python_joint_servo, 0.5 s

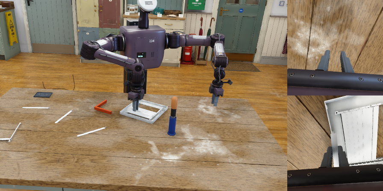R joints 98 39 -112 121 -73 -5 132, 383 -139 69, 3 -2 -100, -61 79 -3, 13. L joints 100 66 -111 97 -77 3 21, 464 371 88, 0 -1 -100, 99 -16 0, 26. Torso joints 674. Base. Camera 1823 -579 862, -86 29 -42, 31 95 4
right.servo_j([1.711, 0.684, -1.953, 2.104, -1.273, -0.085, 2.310])
right.gripper.move(0.013)
left.servo_j([1.752, 1.152, -1.942, 1.696, -1.352, 0.052, 0.369])
left.gripper.move(0.026)
torso.move(0.674)
base.move(0.000, 0.000, 0.000)

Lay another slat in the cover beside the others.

right.servo_j([1.717, 0.388, -1.966, 2.315, -1.269, -0.152, 2.718])
right.gripper.move(0.009)
left.servo_j([1.755, 1.152, -1.941, 1.696, -1.356, 0.053, 0.369])
torso.move(0.672)
